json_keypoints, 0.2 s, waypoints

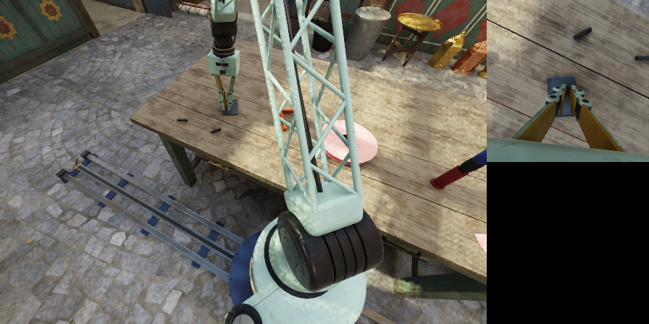R 743 -151 32, -10 8 -99, 66 75 0, 11. Base. Camera 41 174 664, 48 -29 -83, -51 -86 0
{"arm": {"points": [755.2, -160.2, 150.8, 733.0, -162.3, 31.9, 753.6, -138.7, 31.7]}, "base": [0.0, 0.0, 0.000]}

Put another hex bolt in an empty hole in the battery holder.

{"arm": {"points": [755.1, -160.1, 146.8, 733.0, -162.3, 27.9, 753.6, -138.7, 27.7]}}
